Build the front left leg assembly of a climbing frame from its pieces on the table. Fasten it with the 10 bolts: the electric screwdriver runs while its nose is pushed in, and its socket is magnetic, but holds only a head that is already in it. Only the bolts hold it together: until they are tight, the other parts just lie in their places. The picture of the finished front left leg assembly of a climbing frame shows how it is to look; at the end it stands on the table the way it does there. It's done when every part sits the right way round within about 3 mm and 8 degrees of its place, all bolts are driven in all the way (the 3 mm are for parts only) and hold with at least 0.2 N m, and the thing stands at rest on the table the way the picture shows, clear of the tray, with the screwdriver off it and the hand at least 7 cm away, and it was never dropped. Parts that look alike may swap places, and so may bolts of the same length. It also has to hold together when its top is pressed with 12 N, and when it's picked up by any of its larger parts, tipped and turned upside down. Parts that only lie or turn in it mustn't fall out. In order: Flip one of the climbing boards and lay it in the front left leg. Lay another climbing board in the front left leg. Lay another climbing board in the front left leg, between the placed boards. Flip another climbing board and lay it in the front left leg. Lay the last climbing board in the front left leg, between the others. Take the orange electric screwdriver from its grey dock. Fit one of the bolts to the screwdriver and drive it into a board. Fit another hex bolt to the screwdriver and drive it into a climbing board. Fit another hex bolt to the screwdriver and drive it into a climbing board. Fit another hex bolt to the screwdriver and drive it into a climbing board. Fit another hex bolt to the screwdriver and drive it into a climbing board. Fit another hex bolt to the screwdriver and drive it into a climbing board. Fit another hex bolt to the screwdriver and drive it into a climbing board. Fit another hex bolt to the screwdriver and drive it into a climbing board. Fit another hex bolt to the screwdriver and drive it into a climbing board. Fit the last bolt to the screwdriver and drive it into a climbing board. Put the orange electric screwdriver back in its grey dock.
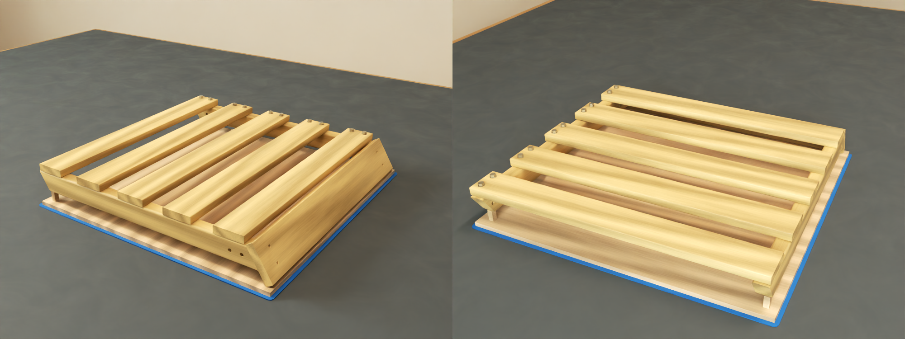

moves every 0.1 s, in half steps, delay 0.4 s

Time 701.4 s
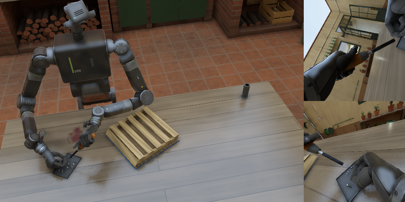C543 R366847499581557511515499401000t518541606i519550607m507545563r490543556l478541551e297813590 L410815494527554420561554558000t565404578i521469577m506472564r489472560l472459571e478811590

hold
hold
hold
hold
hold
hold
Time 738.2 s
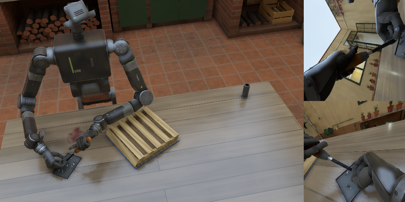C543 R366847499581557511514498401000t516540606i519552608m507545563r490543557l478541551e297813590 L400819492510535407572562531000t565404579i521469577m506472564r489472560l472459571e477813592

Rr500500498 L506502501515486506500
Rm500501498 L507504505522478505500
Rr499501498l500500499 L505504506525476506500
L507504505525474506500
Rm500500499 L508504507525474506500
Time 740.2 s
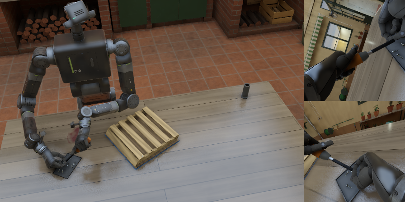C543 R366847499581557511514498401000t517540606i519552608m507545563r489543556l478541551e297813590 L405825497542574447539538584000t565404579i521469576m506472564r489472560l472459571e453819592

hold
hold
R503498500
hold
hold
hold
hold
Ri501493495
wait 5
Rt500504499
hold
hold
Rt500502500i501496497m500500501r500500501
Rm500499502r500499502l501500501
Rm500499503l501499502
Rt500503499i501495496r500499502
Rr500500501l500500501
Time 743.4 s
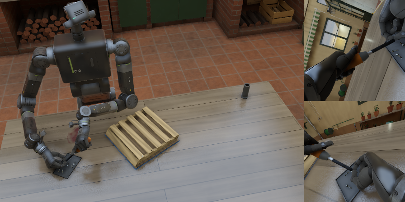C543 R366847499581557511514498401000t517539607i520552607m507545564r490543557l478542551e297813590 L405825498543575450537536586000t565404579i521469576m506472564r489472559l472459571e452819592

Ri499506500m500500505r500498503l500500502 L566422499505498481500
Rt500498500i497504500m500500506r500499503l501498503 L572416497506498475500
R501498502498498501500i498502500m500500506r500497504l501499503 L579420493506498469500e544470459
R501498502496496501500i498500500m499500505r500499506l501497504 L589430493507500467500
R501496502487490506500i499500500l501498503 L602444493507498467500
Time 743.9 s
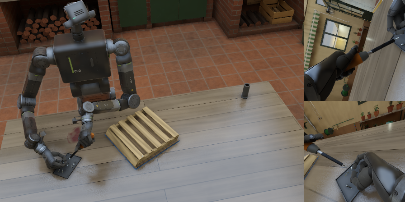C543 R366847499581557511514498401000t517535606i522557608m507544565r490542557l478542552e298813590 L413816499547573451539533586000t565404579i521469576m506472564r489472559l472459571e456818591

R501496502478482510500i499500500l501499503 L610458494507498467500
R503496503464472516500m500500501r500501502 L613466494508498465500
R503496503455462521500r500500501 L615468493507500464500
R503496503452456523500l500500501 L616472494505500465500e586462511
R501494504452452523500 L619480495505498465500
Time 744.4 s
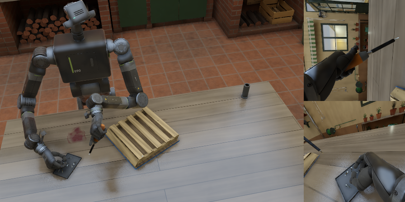C543 R366847498579560511519493402002t517534606i519560608m506544573r490540565l479538558e298813590 L436798497567559455545516588000t565404579i521469576m506472564r489472559l472459571e468811583

R504494505455448523500 L617494493506498469500
R504494505459446523500 L610508494505498478500
R504494505463444524500 L592524496504500486500
R501494504466442525500 L564534500502500493500
R501496504468440523500 L534532501500500497500
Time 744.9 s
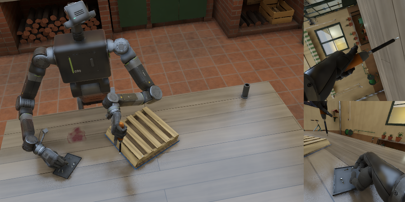C543 R367846499562578510556465425002t517534606i518560608m506544574r490540566l479539559e297812585 L466790495583537458546496589000t565404578i521469576m506472564r489472559l472459571e489802585

R501498504471438521500 L511522501
R501498504474436516500 L498508501
R501498504476434512500 L497502503
R502500506478432508500
R502500506481430508500
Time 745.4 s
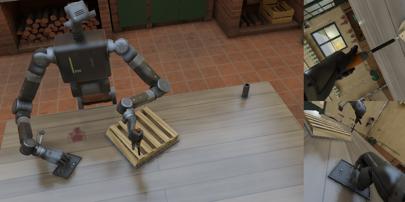C543 R369844500539592509590464476002t517534606i518560608m506544574r490540566l479539559e298808572 L484797493587529459545490589000t565404578i521469576m506472564r489472559l472459571e501798595

R502500506482432507500
R502498506485432507500
R502500506486430508500
R502500506486430508500
R502500506488430507500
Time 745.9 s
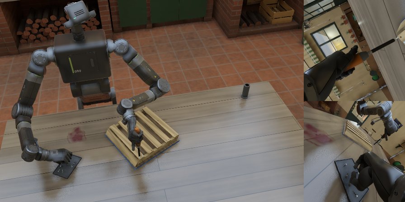C543 R370845502524597509588474539002t517534606i518560608m506544574r490540566l479539559e305802557 L483798493586529459545490589000t565404578i521469576m506472564r489472559l472459571e501798595

R502500509491428508500e546468458
R501500507492428509500e539458456
R501502507492430509500e533450455
R499502506493430508500e533448458
R499500506496434508500e535452464
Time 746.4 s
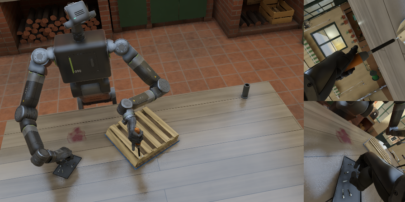C543 R371845504513599509549486586002t517534606i518560608m506544574r490540566l479539559e316795545 L483798493586529459545490589000t565404578i521469576m506472564r489472559l472459571e501798595

R499500506498446507500e530460471
R499500506499462506500
R498500504500480503500
hold
hold
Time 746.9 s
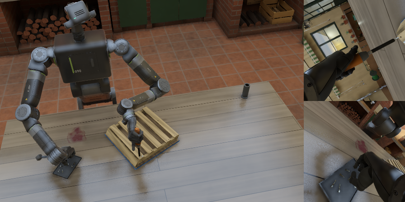C543 R371846507500600507491493599002t517534606i518560608m506544574r490540566l479539559e325784534 L484798493586529459545490589000t565404578i521469576m506472564r489472559l472459571e501798595

hold
hold
hold
hold
hold
hold
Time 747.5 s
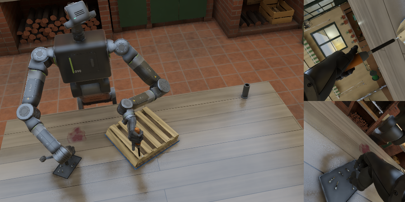C543 R370847508498600507478493597002t517534606i518560608m506544574r490540566l479539559e328781532 L484798493586529459545490589000t565404578i521469576m506472564r489472559l472459571e501798595

hold
hold
hold
hold
hold
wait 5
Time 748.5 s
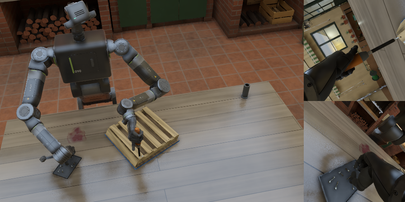C543 R370847508498600507478493597002t517534606i518560608m506544574r490540566l479539559e328781532 L484798493586529459545490589000t565404578i521469576m506472564r489472559l472459571e501798595

hold
hold
hold
hold
hold
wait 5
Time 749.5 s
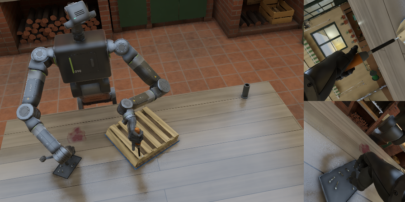C543 R370847508498600507479493597002t517534606i518560608m506544574r490540566l479539559e328781532 L484798493586529459545490589000t565404578i521469576m506472564r489472559l472459571e501798595

hold
hold
hold
hold
hold
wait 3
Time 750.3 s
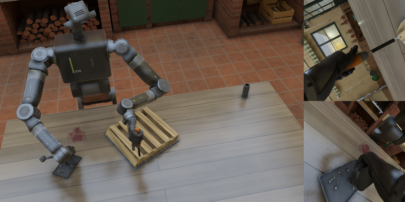C543 R370847508498600507479493597002t517534606i518560608m506544574r490540566l479539559e328781532 L484798493586529459545490589000t565404578i521469576m506472564r489472559l472459571e501798595

L498496504
L498496507
L498498507e506494501
hold
L498498504
L498500504
L497502503
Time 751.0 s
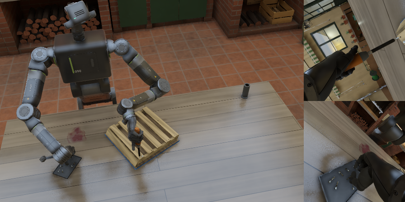C543 R370847508498600507479493597002t517534606i518560608m506544574r490540566l479539559e328781532 L484798494586529459545490589000t565404578i521469576m506472564r489472559l472459571e501798596

L498504501
L498504501
L498504501
L498496501
hold
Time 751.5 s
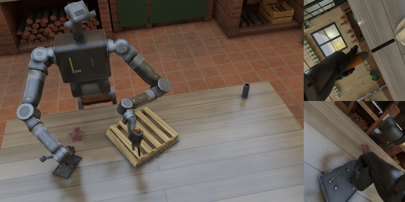C543 R370847508498600507479493597002t517534606i518560608m506544574r490540566l479539559e328781532 L483799494586529459545490589000t565404578i521469576m506472564r489472559l472459571e502798596

hold
hold
hold
hold
hold
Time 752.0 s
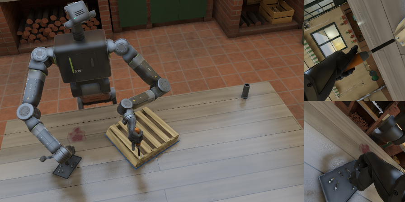C543 R370847508498600507478493597002t517534606i518560608m506544574r490540566l479539559e328781532 L483799494586530459545490589000t565404578i521469576m506472564r489472559l472459571e502798596

hold
hold
hold
hold
hold
hold
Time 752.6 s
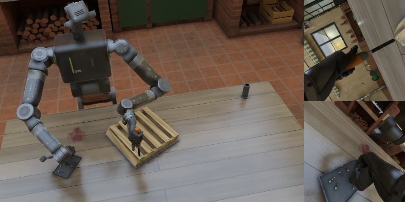C543 R370847508498600507479493597002t517534606i518560608m506544574r490540566l479539559e328781532 L483799494586529459545490589000t565404578i521469576m506472564r489472559l472459571e502798596

hold
hold
hold
hold
hold
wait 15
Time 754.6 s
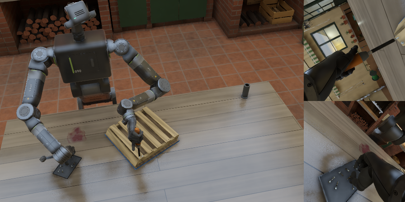C543 R370847508498600507479493597002t517534606i518560608m506544574r490540566l479539559e328781532 L483799494586529459545490589000t565404578i521469576m506472564r489472559l472459571e502798596

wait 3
L500498503
L503498500
hold
L498498501
L494498502
L491498502
L493498503
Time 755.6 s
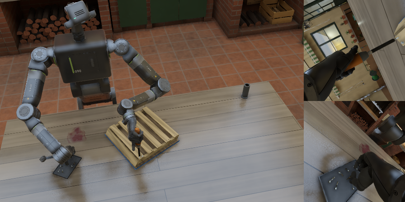C543 R370847508498600507478493597002t517534606i518560608m506544574r490540566l479539559e328781532 L484799494586529459545490589000t565404578i521469576m506472564r489472559l472459571e502798596

L498498504
L502498506
L505498506
L504498505
L500498500
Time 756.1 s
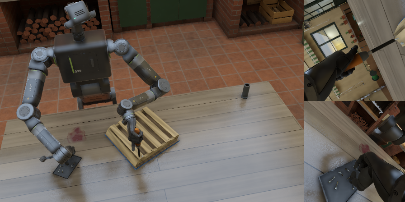C543 R370847508498600507478493597002t517534606i518560608m506544574r490540566l479539559e328781532 L483800494587529459545490589000t565404578i521469576m506472564r489472559l472459571e501798596

L499498496
L498498494
L497498497
L494498502
L494498505
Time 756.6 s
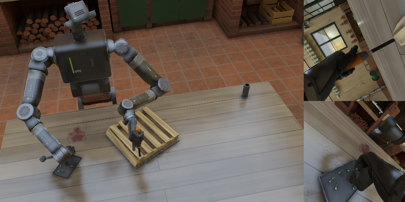C543 R370847508498600507479493597002t517534606i518560608m506544574r490540566l479539559e328781532 L484800495586529459545490589000t565404578i521469576m506472564r489472559l472459571e502798597

L493498508
L495498507
L500498503
hold
hold
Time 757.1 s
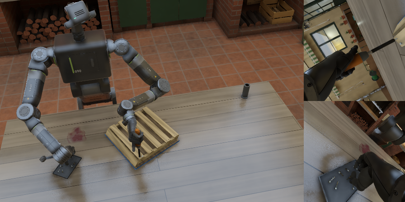C543 R370847508498600507479493597002t517534606i518560608m506544574r490540566l479539559e328781532 L483801494586529459545490589000t565404578i521469576m506472564r489472559l472459571e501799596

hold
hold
hold
L498498501
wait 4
L497498503
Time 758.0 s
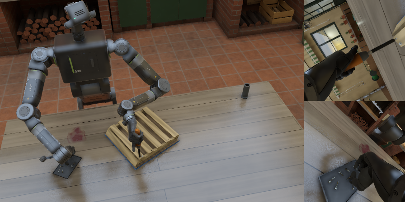C543 R370847508498600507478493597002t517534606i518560608m506544574r490540566l479539559e328781532 L484801494587529459545490589000t565404578i521469576m506472564r489472559l472459571e501799597

L497504503
L498510501
L498514501
L500516503
hold
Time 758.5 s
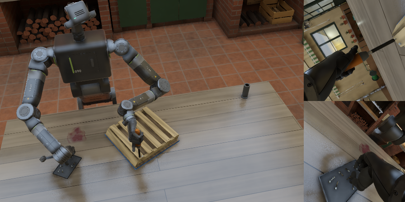C543 R370847508498600507479493597002t517534606i518560608m506544574r490540566l479539559e328781532 L484801494587529459545490589000t565404578i521469576m506472564r489472559l472459571e501799597

L500512503
L500514503
hold
L501514504r500498496
hold
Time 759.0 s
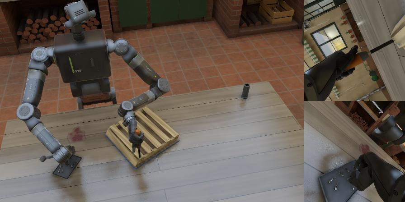C543 R370847508498600507478493597002t517534606i518560608m506544574r490540566l479539559e328781532 L484803494586529459546490589000t565404578i521469576m506472563r489472559l472459571e501799597

L503516503
hold
L501512504
hold
hold
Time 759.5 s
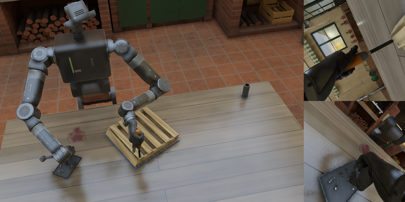C543 R370847508498600507478493597002t517534606i518560608m506544574r490540566l479539559e328781532 L484803494586530459546491589000t565404578i521469576m506472563r489472559l472459571e501799598

hold
hold
L500512503
hold
hold
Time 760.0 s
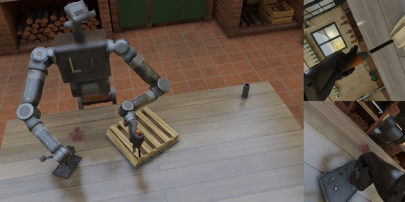C543 R370847508498600507479493597002t517534606i518560608m506544574r490540566l479539559e328781532 L484803494586530459546491589000t565404578i521469576m506472563r489472559l472459571e501799598

hold
hold
hold
hold
L500512503
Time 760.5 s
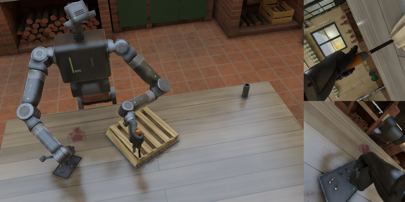C543 R370847508498600507478493597002t517534606i518560608m506544574r490540566l479539559e328781532 L484803494586530459546491589000t565404578i521469576m506472563r489472559l472459571e501799598

hold
hold
hold
hold
L500512503
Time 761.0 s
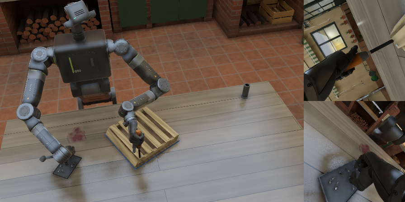C543 R370847508498600507479493597002t517534606i518560608m506544574r490540566l479539559e328781532 L484804494586530459546491589000t565404578i521469576m506472563r489472559l472459571e501799598

hold
hold
hold
hold
hold
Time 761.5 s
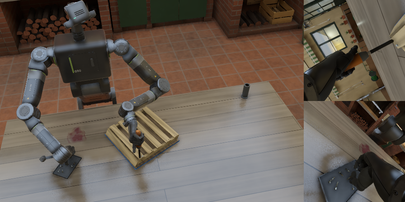C543 R370847508498600507478493597002t517534606i518560608m506544574r490540566l479539559e328781532 L484804494586530459546491589000t565404578i521469576m506472563r489472559l472459571e501799598

L500512503
hold
hold
hold
hold
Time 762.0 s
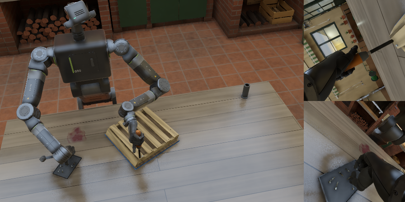C543 R370847508498600507478493597002t517534606i518560608m506544574r490540566l479539559e328781532 L484804494586530459546491589000t565404578i521469576m506472563r489472559l472459571e501799598

hold
L501512504
hold
hold
hold
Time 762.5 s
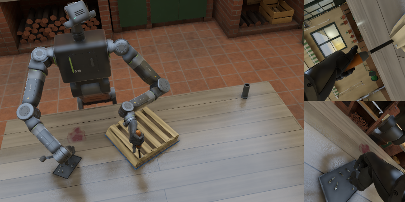C543 R370847508498600507478493597002t517534606i518560608m506544574r490540566l479539559e328781532 L484804494586530459546491589000t565404578i521469576m506472563r489472559l472459571e501799598

hold
hold
L500512503
hold
hold
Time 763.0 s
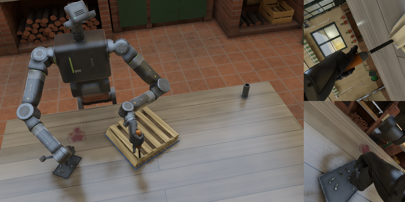C543 R370847508498600507478493597002t517534606i518560608m506544574r490540566l479539559e328781532 L484804494586530459546491589000t565404578i521469576m506472563r489472559l472459571e501799598

hold
hold
Li500500495r500498496l500500498
hold
hold
